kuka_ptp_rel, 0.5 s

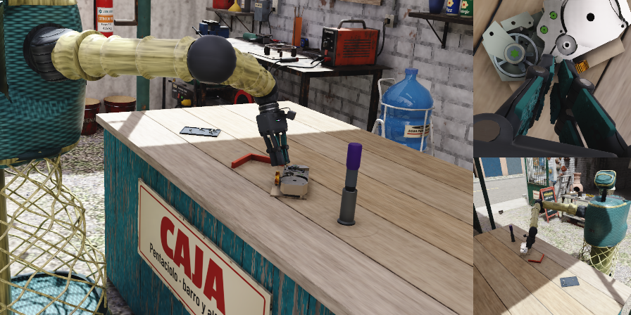R joints 107 65 59 114 -109 -87 -52, 675 -462 73, 9 -38 -92, -98 -22 0, 8. Torso joints 582. Base. Camera -347 -1968 643, 48 83 -30, 87 -48 6

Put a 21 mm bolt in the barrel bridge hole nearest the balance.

PTP_REL {A1 -0.17, A2 0.06, A3 -0.29, A4 0.16, A5 -0.28, A6 0.31, A7 0.26}
GRIP(0.0)
